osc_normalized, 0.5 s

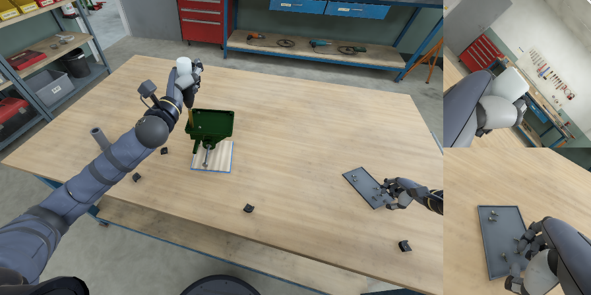R 482 -493 23, 4 24 -97, 99 -15 0, 10, tips 17 29 107, 18 65 108, 6 43 74, -10 40 66, -22 39 59. L 609 108 370, 60 -80 7, -78 -60 -18, 0, tips 37 -66 101, 20 -35 73, 6 -33 73, -9 -28 69, -20 -28 67. Base. Head 7 50. Camera 126 9 636, 64 8 -77, 12 -99 0

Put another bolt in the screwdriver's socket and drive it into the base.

[0.000, 0.000, 0.000, 0.000, 0.000, 0.000, 0.80, 0.000, 0.000, 0.000, 0.000, 0.000, 0.000, 0.000, 0.000, 0.000, 0.000, 0.000, 0.000, 0.000, 0.000, 0.000, -0.006, 0.005, 0.012, 0.000, 0.000, 0.000, 1.00, -0.002, 0.003, 0.006, 0.000, 0.000, 0.000, -0.003, 0.000, -0.006, 0.000, 0.000, 0.000, 0.012, -0.005, -0.001, 0.000, 0.000, 0.000, 0.000, 0.000]
